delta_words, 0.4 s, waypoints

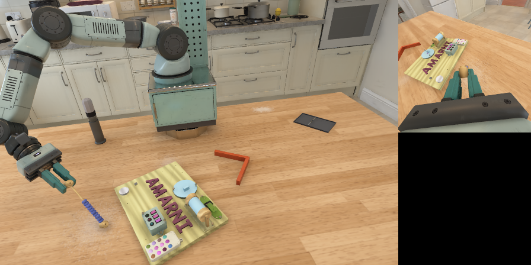R -388 449 476, 74 53 -40, -47 0 -88, 19. Camera 575, -4 54 84, 100 7 0

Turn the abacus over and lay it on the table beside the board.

R left 44 down 39 away 24 tipaway 13 tipleft 25 close 2
